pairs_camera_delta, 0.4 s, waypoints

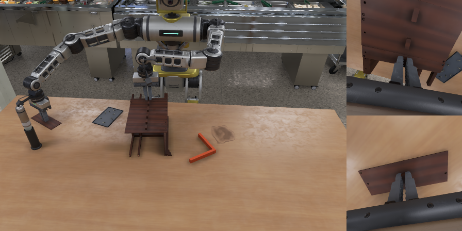R -663 15 1426, 1 79 61, -82 -34 45, 7. L -116 -86 1284, 5 78 62, -100 4 2, 7. Base. Camera 888, -1 -79 -61

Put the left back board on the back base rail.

R: position x=+0 y=+1 z=+0 rotation rx=+0.1 ry=+0.0 rz=+0.0 grip=-7 | L: position x=+2 y=-1 z=-2 rotation rx=+0.1 ry=-0.5 rz=+0.6 grip=-7
